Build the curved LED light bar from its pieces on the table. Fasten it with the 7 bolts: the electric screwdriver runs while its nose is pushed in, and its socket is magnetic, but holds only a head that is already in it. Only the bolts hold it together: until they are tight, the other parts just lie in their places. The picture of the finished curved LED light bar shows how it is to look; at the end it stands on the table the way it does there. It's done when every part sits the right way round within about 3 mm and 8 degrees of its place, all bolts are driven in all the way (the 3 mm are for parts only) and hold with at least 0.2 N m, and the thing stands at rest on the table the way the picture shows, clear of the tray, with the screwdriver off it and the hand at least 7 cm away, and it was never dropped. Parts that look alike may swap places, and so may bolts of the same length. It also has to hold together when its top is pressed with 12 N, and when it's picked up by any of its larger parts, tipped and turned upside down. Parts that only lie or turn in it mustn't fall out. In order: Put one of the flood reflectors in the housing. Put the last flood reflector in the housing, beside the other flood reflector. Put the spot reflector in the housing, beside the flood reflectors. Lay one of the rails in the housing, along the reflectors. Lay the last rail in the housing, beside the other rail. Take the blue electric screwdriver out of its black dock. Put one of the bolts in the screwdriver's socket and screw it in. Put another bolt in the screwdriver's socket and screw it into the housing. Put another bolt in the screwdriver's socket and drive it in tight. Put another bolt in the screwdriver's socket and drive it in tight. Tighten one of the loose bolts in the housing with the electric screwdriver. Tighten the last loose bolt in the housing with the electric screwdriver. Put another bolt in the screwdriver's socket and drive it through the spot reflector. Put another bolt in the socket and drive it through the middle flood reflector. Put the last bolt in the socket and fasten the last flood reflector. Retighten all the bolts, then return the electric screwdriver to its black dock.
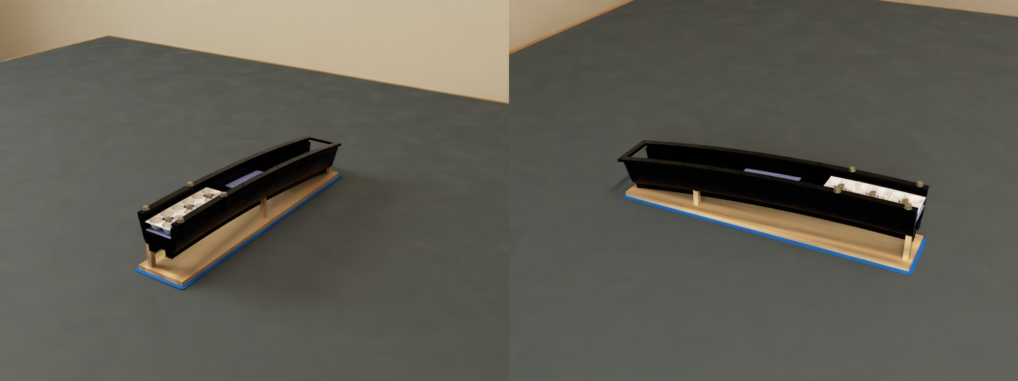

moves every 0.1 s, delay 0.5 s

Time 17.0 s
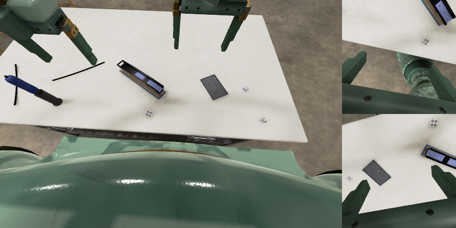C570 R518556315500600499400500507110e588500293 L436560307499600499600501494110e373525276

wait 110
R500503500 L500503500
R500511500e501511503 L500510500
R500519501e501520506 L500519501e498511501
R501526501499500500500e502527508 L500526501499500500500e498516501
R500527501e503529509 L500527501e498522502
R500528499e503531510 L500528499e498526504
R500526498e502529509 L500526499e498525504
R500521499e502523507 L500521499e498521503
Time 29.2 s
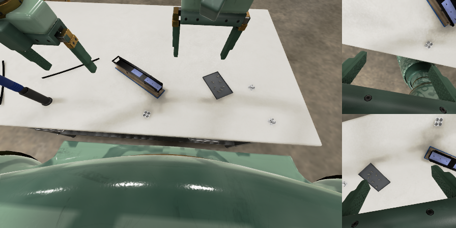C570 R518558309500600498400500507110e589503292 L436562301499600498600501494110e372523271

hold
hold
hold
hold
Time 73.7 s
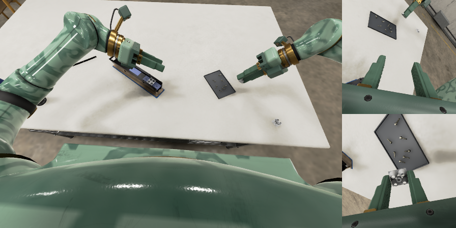C570 R568599324436577504576564492030e632544257 L499577320593537493515446417047e393578280

R451470490478509531500 L504499498
R454472490478506530500
R461476491481503526500 L500500499500500500503
R476485494488501516500 L500500500500500500503
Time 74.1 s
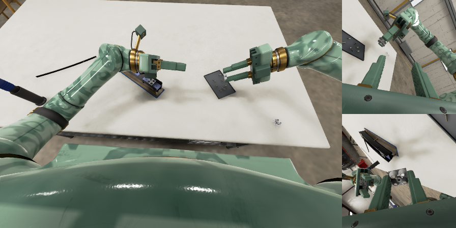C570 R542585319408538506532583454030e631549256 L514573315600502493496429429047e405592275

R491494497 L500500499500500500496
L500499499
hold
hold
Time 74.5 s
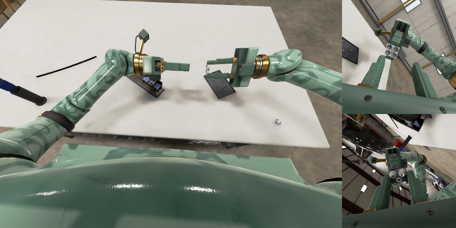C570 R526575315400506507500573432030e628559259 L515573315600502493496429430050e406593274

hold
hold
hold
hold
hold
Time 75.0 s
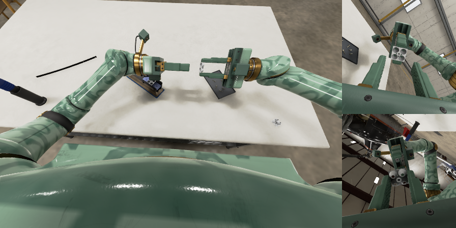C570 R524574314400501507496570429030e627561259 L515573315600502493496429430046e406593274

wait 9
L503500500
L507500500500500499495
L513499499
L516499499
L517500499500499500500
L516501499
L511500499
L506500500
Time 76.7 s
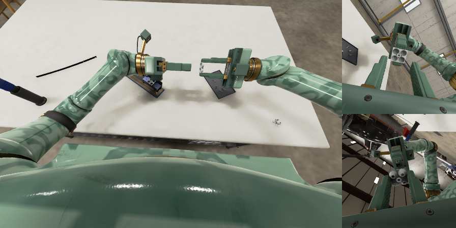C570 R524574314400501507496570429030e627561259 L518573315600501493495429430041e408594275

L502500500
hold
hold
L500499499500500499490
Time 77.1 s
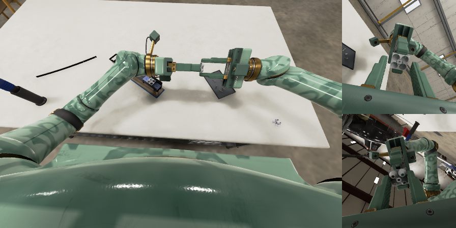C570 R524574314400501507496570429030e627561259 L524573315600500494496429430041e413595277

hold
L500500499500500500500
L500500500
hold
L500499500500500500495
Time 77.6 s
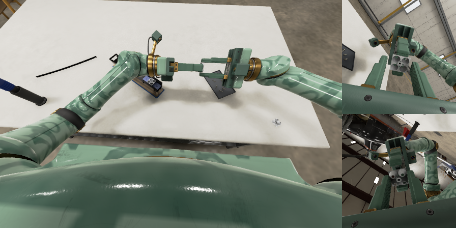C570 R524574314400501507496570429030e627561259 L525573315600500494495429430031e413595277

hold
hold
hold
L500500500500500500495
hold
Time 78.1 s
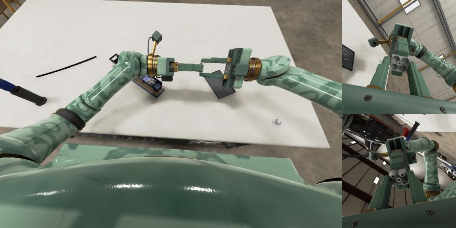C570 R524574315400501507496570429030e627561259 L525573315600500494496429430030e413595277

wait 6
R499499499500500500516
hold
hold
hold
R501500500
R504500499
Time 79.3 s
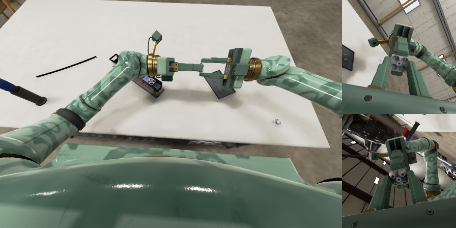C570 R524574314400501507495570429038e627561259 L525573315600500493495429430030e413595277

R508500498 L499499499
R515499499500500499500 L497499499
R522499500502500496500 L494500500500500501500
R528498501505500490500 L490502500500500503500
R531497502507499483500 L486504501500500507500
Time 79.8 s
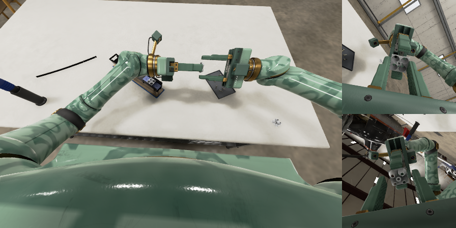C570 R524574314400501507496570429046e627561259 L525573315600500494496429430030e414595277

R530496504510497475500 L483509501499500514500
R530495507513495469500 L480516503499500523500
R530494508514493465500 L476521506499500531500
R531493509513491463500 L473525507499499537500e482453530
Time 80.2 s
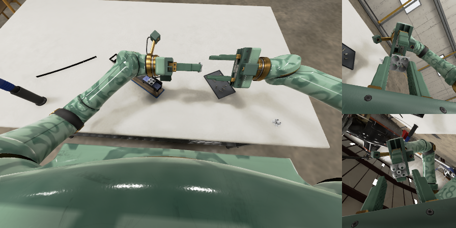C570 R533574314401507508500573431046e631556254 L522574315600502494497429430030e411594277

R532491510512489462500 L471527508499498540500
R533490510511488462500 L470527508499497541500
R534490510509486462500 L468525508499496542500
R534490509507484462500e485466526 L467524507500496542500
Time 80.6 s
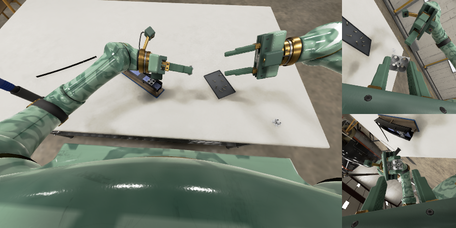C570 R548572317414551506541575448046e634543253 L513581317592538494524431431030e401582284

R532489508504484464500 L467522507500496541500
R530488507502484467500 L468520506501496538500
R525489505501486472500 L471517505501496535500
R519491503500490479500 L477513504501497529500
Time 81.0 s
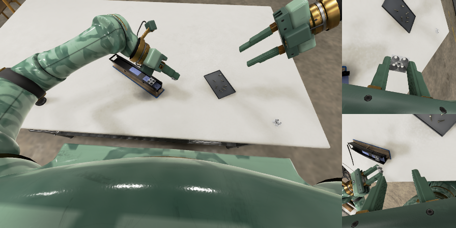C570 R560568321446584504579552466046e631533261 L502592320562578496557451434030e400563296

R510495501499494488500 L487506502501499517500
L496502500500500506500
hold
hold
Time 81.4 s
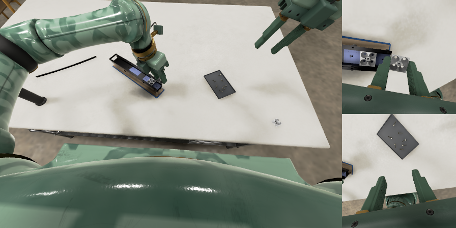C570 R574563325492600501599508489046e624519269 L487602324507600501579495439030e409548305

hold
hold
L500499499
hold
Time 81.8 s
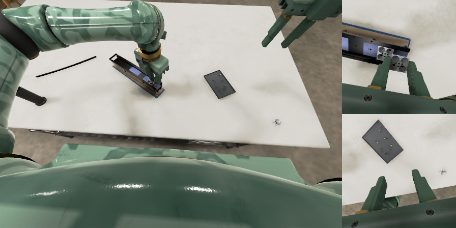C570 R576562325499600500600501493046e622516271 L484603324497600501579503439030e414544308

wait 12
L500500499500500501500
L501502498501500502500
L501504498502500503500
L501507499504500504500
L500509499504500504500
L500510499504500504500
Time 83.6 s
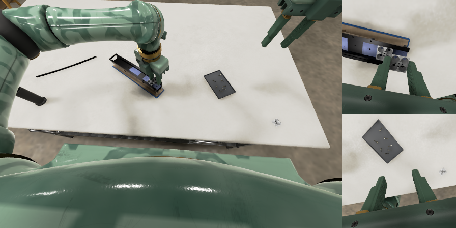C570 R576562325499600500600501493046e622516271 L484603324497600501579502439030e414544308

L500509499503500504500
L500507499502500503500
L500505500
L499504500
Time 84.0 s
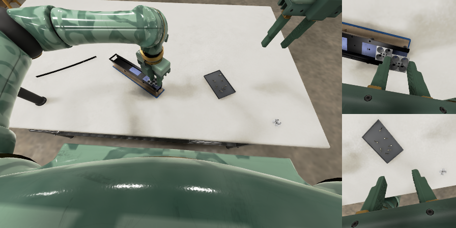C570 R576562325499600500600501493046e622516271 L485605324493600504579509439030e417544309

L499503500
hold
L499501500500500500515
L499501500500500500504
